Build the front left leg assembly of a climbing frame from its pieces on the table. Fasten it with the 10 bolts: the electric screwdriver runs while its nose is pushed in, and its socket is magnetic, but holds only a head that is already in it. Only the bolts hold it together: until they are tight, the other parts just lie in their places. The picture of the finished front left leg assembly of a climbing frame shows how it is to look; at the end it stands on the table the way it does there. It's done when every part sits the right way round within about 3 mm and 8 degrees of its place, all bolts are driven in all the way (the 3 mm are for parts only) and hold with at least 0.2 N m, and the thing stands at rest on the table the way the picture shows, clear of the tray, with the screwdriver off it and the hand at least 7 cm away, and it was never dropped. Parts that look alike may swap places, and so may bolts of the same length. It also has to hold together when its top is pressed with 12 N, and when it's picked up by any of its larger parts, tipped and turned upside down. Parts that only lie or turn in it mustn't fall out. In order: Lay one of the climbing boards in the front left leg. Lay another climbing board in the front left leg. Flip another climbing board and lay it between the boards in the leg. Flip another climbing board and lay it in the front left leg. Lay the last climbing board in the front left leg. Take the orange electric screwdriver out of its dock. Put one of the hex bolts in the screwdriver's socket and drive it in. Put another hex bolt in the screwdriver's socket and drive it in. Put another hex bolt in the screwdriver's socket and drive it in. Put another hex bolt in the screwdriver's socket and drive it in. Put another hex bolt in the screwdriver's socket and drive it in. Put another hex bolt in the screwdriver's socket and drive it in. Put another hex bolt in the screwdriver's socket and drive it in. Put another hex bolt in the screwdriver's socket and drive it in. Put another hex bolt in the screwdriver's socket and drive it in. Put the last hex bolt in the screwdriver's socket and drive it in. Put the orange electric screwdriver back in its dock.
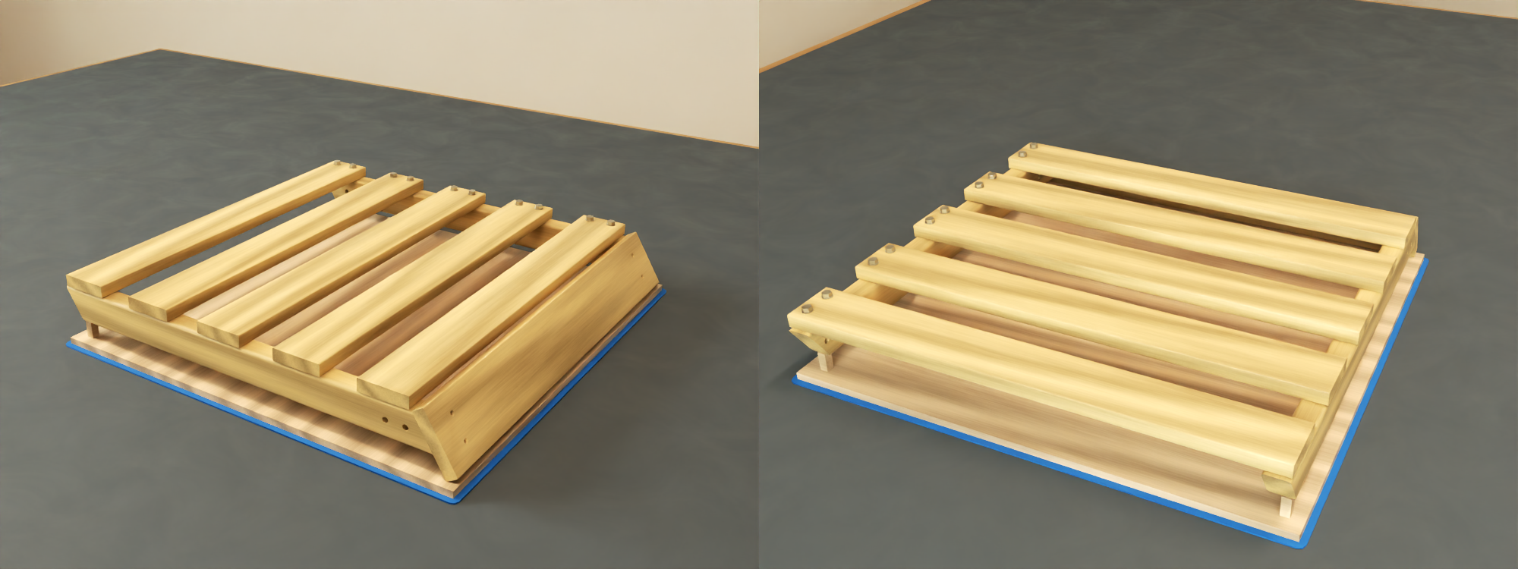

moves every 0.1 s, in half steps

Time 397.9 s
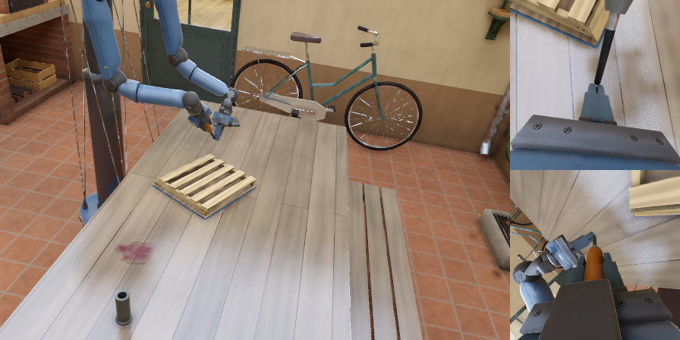C532 R471724686527576559446563444030e375669660 L481753708476582448410500543002e424668755

hold
hold
hold
R500496500 L501498504500498502500
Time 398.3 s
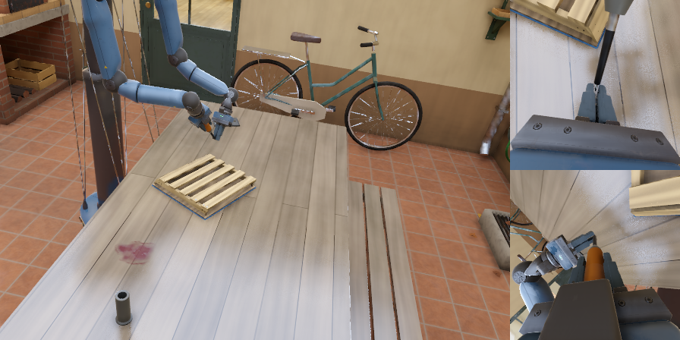C532 R471724686527576559446563444030e375669660 L481753708476582448410500543007e424668755

L510492518503492503500
R499494496 L521490536509484504500
R496482484498498499500 L533498560518472508500
R501470469495496497500 L539508577526460512500
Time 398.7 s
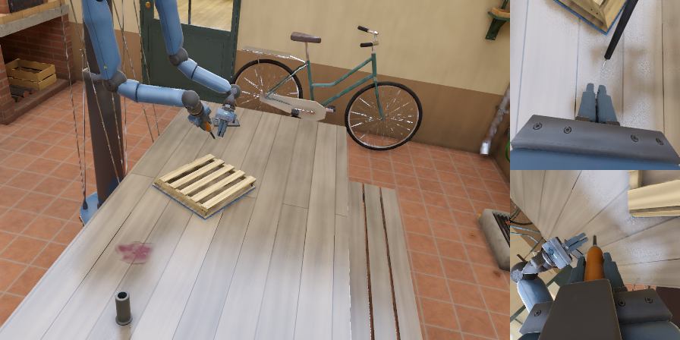C532 R471721683527577558447562443030e375669660 L486752718480586453404492527007e425668756

R519468448487486491500 L541512585530454513500
R540472433480478486500 L538512590529454512500
R551474422476474485500 L534510593529452512500
R552472416474470484500 L532510593529450512500
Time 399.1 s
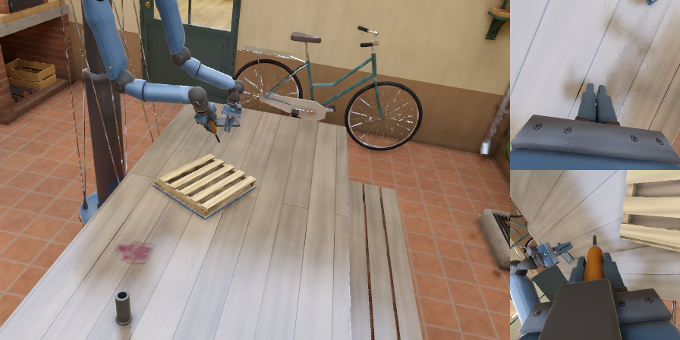C532 R478716671525581552461558429030e384667657 L493754736485592464402481493007e428668759

R543474412472468484500 L529508596529450510500
R532480408470470487500 L525504597529452508500
R514490404471470488500 L517502599529450508500
R502498403471468490500 L513502600527450508500
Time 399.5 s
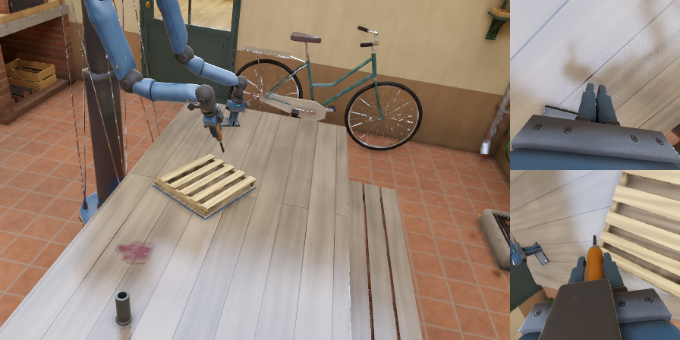C532 R485712648523590538489541409030e394664651 L498755759489597481416481449007e431667762

R493502401471466492500 L510500602526450506500
R489500400470466497500 L506496603528450506500
R482500399471466499500 L499496601528450506500
R480498400473466500500 L496498596526452504500
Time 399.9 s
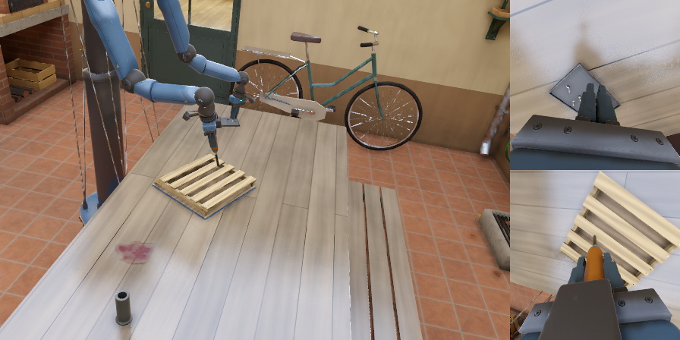C532 R482713626517596523515521403030e398661646 L499755781489599496442490419007e434666765

R476496401476464502500 L495502583523460503500
R472492400476462504500 L495508565519470502500
R466492399477462507500 L497518538511480502500
R462490400478464509500 L498520517
